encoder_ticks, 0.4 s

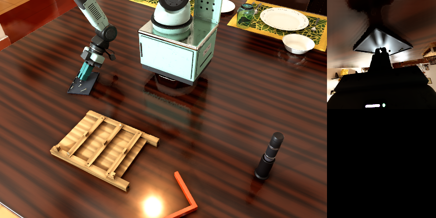R joints 54 66 -14 134 -42 -65 -4, 239 -338 22, 64 -21 -74, 31 95 0, 6. Camera 919 451 813, -61 -34 -71, -49 87 0
2667,2796,1884,3577,1571,1304,1997,6

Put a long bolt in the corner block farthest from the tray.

2643,2719,1880,3619,1550,1351,2017,0
